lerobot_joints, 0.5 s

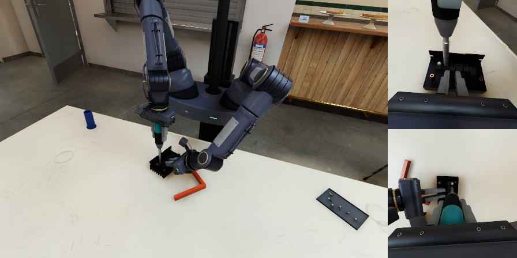R joints -24 40 -9 103 -21 44 44, 452 -87 919, 2 0 -100, -18 -98 0, 33. L joints 5 73 9 85 35 46 44, 451 -45 795, -25 -79 -56, -95 30 0, 11. Torso joints 542. Base. Camera 1037 223 1420, -78 -24 -57, -33 94 6
{"right_j1.pos": -24.4, "right_j2.pos": 40.4, "right_j3.pos": -8.6, "right_j4.pos": 103.2, "right_j5.pos": -20.7, "right_j6.pos": 43.5, "right_j7.pos": 44.0, "right_grip.pos": 30, "left_j1.pos": 5.4, "left_j2.pos": 72.8, "left_j3.pos": 9.1, "left_j4.pos": 84.7, "left_j5.pos": 35.0, "left_j6.pos": 45.7, "left_j7.pos": 44.2, "left_grip.pos": 10, "t1.pos": 541.6, "forward.pos": 0.0, "left.pos": 0.0, "turn_left.pos": 0.0}

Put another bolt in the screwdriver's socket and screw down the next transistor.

{"right_j1.pos": -26.1, "right_j2.pos": 34.4, "right_j3.pos": -7.7, "right_j4.pos": 101.1, "right_j5.pos": -19.4, "right_j6.pos": 51.9, "right_j7.pos": 43.0, "right_grip.pos": 0, "left_j1.pos": 5.3, "left_j2.pos": 71.1, "left_j3.pos": 8.8, "left_j4.pos": 85.8, "left_j5.pos": 34.8, "left_j6.pos": 45.9, "left_j7.pos": 44.6, "left_grip.pos": 10, "t1.pos": 541.8, "forward.pos": 0.0, "left.pos": 0.1, "turn_left.pos": 0.0}
